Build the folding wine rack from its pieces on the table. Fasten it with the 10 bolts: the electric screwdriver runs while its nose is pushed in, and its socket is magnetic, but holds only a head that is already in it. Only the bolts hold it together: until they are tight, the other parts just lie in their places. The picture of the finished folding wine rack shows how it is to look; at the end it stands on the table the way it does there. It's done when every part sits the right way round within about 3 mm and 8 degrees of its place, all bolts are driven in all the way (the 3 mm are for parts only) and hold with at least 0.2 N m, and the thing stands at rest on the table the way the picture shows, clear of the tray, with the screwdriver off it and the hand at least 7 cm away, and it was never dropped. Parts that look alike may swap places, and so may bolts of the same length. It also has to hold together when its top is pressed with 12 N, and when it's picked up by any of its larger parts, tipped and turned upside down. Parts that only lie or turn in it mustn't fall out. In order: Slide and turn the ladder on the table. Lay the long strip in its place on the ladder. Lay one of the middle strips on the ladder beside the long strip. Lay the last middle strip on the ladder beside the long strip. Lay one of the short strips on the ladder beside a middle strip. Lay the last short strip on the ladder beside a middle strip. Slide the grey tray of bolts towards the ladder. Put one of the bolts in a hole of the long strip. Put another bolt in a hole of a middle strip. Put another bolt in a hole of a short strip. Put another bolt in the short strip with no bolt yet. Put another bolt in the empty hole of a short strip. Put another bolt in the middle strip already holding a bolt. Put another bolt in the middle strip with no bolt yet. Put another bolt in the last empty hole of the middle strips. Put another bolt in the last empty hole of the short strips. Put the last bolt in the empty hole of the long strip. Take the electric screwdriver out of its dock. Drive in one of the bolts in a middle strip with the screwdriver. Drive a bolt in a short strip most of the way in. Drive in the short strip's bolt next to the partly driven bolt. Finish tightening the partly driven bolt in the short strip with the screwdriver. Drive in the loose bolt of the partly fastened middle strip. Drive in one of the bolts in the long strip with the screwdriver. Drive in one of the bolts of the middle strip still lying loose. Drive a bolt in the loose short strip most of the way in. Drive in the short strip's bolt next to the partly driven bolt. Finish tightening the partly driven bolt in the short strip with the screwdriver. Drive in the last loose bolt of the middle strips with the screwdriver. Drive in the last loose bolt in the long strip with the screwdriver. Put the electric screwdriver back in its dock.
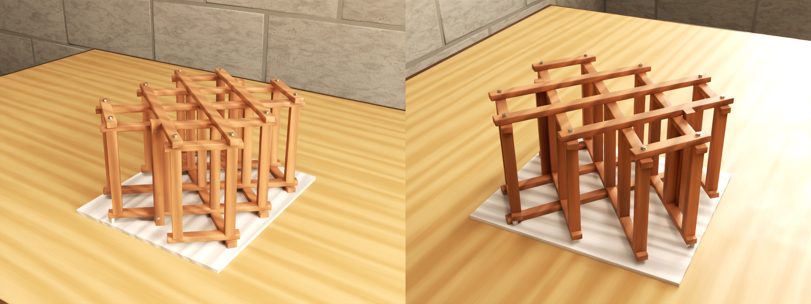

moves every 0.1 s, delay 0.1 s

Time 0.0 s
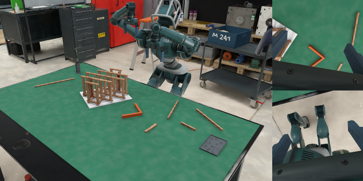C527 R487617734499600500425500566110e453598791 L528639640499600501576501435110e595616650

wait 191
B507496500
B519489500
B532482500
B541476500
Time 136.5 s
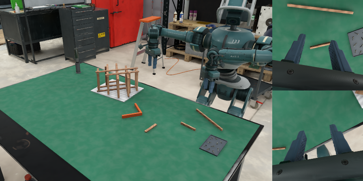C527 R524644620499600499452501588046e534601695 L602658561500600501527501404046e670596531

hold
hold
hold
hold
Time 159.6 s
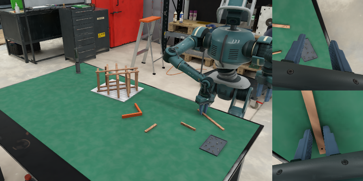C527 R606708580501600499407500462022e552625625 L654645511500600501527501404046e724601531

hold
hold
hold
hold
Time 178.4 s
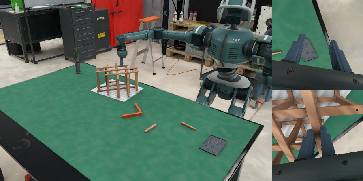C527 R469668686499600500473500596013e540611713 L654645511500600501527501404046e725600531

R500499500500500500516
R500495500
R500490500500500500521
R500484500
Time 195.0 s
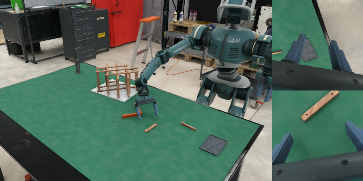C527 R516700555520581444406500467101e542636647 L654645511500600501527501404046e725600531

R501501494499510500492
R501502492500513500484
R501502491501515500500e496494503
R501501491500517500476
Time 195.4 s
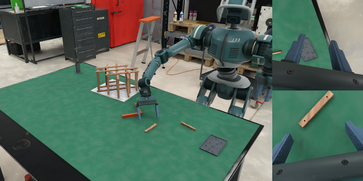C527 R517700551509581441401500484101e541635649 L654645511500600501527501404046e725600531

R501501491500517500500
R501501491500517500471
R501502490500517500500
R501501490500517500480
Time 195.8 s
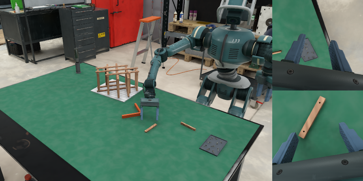C527 R517701547494580441401500511070e540633647 L654645511500600501527501404046e725600531

R502502491500517500500
R502502492500517500490
R502502492500517499500e506493485
R501502492500517500491
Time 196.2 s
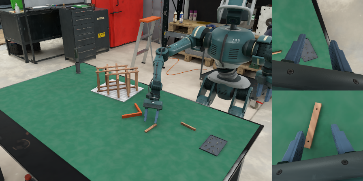C527 R518702543479580444407500535051e542630642 L654645511500600501527501404046e725600531

R501501491500517500500
R502502492500517500492
R501501493500516500500
R502501494500515500497
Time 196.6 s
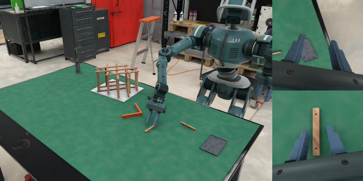C527 R519702540467580450417500555035e545630636 L654645511500600501527501404046e725600531

R501501495500512500500
R501501496500508500500
R500501498500504500500
R500500500
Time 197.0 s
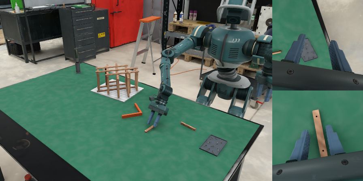C527 R519703537460580456426500568032e550631631 L654645511500600501527501404046e725600531

hold
hold
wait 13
R500500500500500500494
R500504501
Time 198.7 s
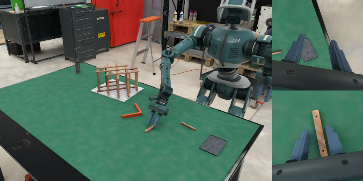C527 R519703538460580456427500568031e550631631 L654645511500600501527501404046e725600531

R500509502500499500491
R500510502
R500508501
R501505500
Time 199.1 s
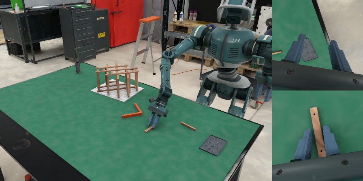C527 R519706538460580456426500567022e551633631 L654645511500600501527501404046e725600531

hold
hold
R500500500500500500478
hold
hold
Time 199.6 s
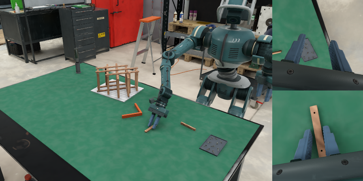C527 R520707538460580456426500567015e551633631 L654645511500600501527501404046e725600531

hold
hold
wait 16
R500497500
R500492500
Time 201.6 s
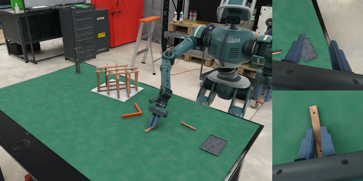C527 R520707538460580456426500567013e551633631 L654645511500600501527501404046e725600531

R499482500
R499473500500501500500e490482504
R499464501500503500500
R500457501500504500500
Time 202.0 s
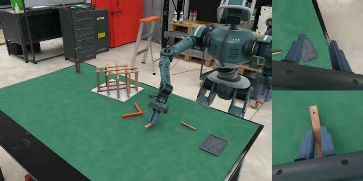C527 R519695538459580456427500569013e547626633 L654645511500600501527501404046e725601531

R500453501500505499500
R500451501500505499500e495473502
R499452502500506500500
R498454503500506500500
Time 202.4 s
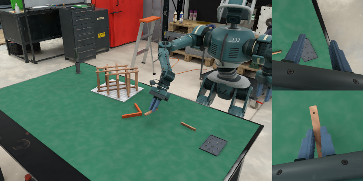C527 R519676539457580459432501573013e544618635 L653644511500600501527501404046e725599531

R494464511501506500500
R489473522500506500500
R485484533500506500500e485487528
R481493541500506500500 Le500504500
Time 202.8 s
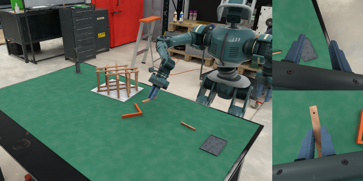C527 R515661548453580464440501580013e539608643 L654645511500600501527501404046e725598531

R480499545500505500500e485495539
R479501546501505500500 Le499503500
R479498545501506500500
R479499546500506500500
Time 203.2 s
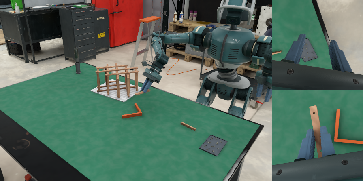C527 R505660568449580468447501585013e533605660 L653644511500600501527501404046e725600531

R479502547500506500500
R478500547500506500500
R479499547500506500500
R480499547500506500500
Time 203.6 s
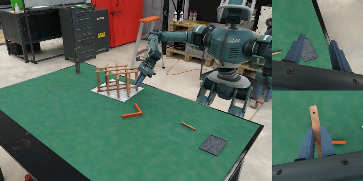C527 R497660586447580472454501589013e531606674 L654645511500600501527501404046e725600531

R480500546500506500500
R479500547501506500500
R479500547501506500500
R479500547500506500500
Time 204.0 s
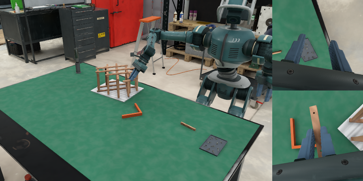C527 R487660607445580477462500593013e532608691 L654645511500600501527501404046e725600531

R480500545500506500500
R480499543500506500500
R484499535500504500500
R489499524500503500500
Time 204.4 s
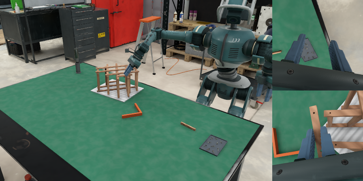C527 R478660626443580482470501596013e536609705 L654645511500600501527501404046e725600531

R494500513
R498500505
hold
hold
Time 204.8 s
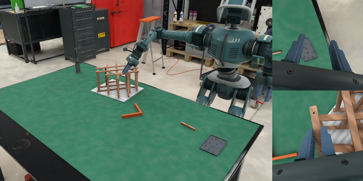C527 R476660631442580483472501596013e538609709 L654645511500600501527501404046e725600531

hold
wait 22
R500504500
R499508500
R499511500
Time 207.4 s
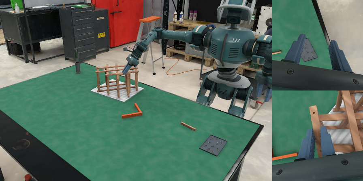C527 R476661631443580483472501596013e538610709 L654645511500600501527501404046e725600531

R499511500
R499508500
hold
hold
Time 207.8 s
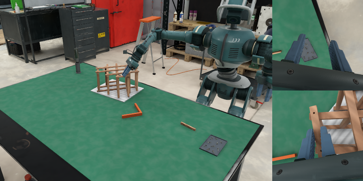C527 R475665631443580483472501596013e538610708 L654645511500600501527501404046e725600531

hold
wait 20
R500501501
R500502501
R500503501
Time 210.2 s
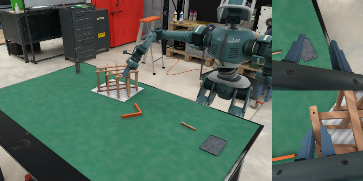C527 R475665632443580483472501596013e538610709 L654645511500600501527501404046e725600531

R500503500
R500502500
R500501500
hold
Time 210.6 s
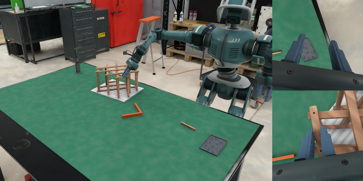C527 R475666632443580483472501596013e538611709 L654645511500600501527501404046e725600531

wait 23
R500500500500501500514
R500500500500501500504
R500497500500500500516e500496500
R500491500
R500485500500500500521
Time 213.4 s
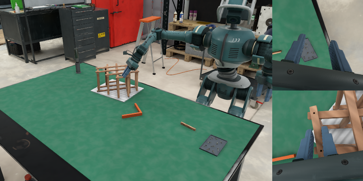C527 R475665632442580483473501596024e538609709 L653644511500600501527501404046e725599531

R500480500
R500480500500500500508
R500484500
R500490500
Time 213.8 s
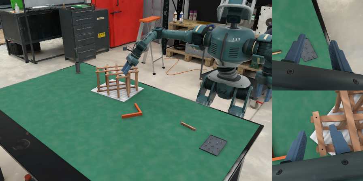C527 R475657632442580483473501596045e538608709 L654645511500600501527501404046e725599531

R500496500
hold
hold
hold
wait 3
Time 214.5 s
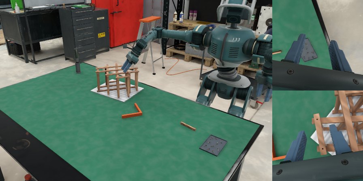C527 R475655632442580483473501596045e538608709 L654645511500600501527501404046e725599531

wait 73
R503501498500499500505
R508503494500498499500
R515505488500496499503
R524508479500493498500
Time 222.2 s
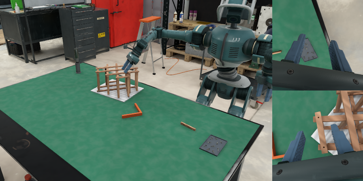C527 R478656630443580482471501596052e538608709 L654645511500600501527501404046e725599531

R532510474501491498504
R536512472501490498500
R537513471501490498505
R538513470501490498500
